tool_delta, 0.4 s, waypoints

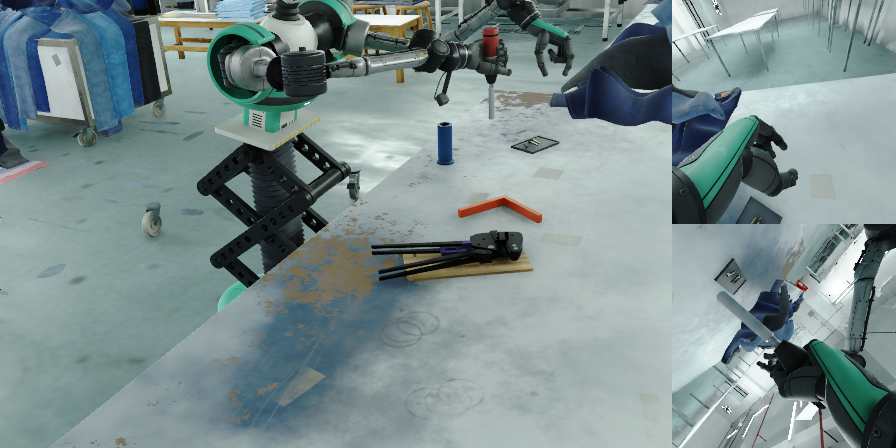R 402 437 1727, 98 9 -19, 18 17 97, 0, tips 36 65 102, 20 34 74, 5 33 74, -9 29 71, -21 27 70. L 509 475 1776, -7 90 -43, -98 1 18, 19, tips 15 -23 124, 15 -71 126, 6 -43 74, -10 -40 66, -22 -39 60. Base. Camera 720, -4 43 90, 100 9 0

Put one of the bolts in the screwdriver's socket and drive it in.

R499500498500501500500t497509494i500510477m498508476r499510476l498513476 L501502499500500500500t500500500i500501499m500500500r500500499l500500500 B527517472
